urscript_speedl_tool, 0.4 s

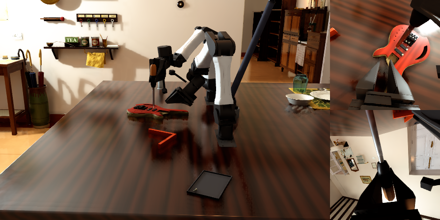R -57 322 1582, -33 9 -94, 94 0 -34, 27. L 15 416 1563, -69 72 -11, -12 3 99, 24. Camera 1262, 0 28 96, 100 -1 0

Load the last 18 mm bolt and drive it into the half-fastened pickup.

speedl(in_tool([0.006, -0.006, -0.002, 0.01, -0.01, -0.01]), a=5) # right
rq_move(197) # right
speedl(in_tool([0.000, 0.000, 0.000, 0.00, 0.00, 0.00]), a=5) # left
rq_move(173) # left
